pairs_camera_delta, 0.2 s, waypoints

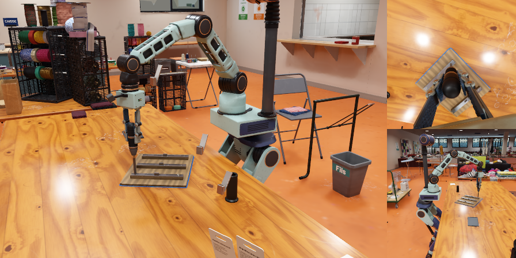R -235 30 1318, 0 95 31, -82 -18 55, 35. Base. Camera 620, -2 -95 -31

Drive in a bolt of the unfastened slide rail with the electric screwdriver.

position x=+0 y=+4 z=+1 rotation rx=+0.2 ry=+0.0 rz=-0.1 grip=-10 | base forward=+0 left=+0 turn_left=+0.0
